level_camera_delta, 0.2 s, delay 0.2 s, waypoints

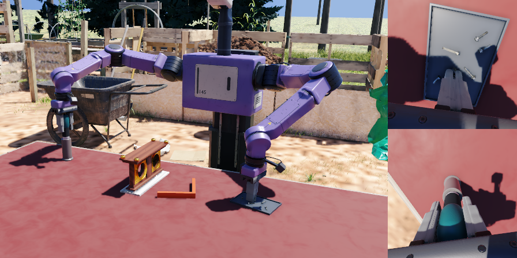R -533 451 1559, 0 100 0, -57 0 -82, 35. L 210 578 1194, -3 100 3, -60 0 -80, 2. Base. Camera 593, 1 27 96, 100 -2 0

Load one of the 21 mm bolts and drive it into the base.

R500492501500501499490 L500495501500500499503 B500500500
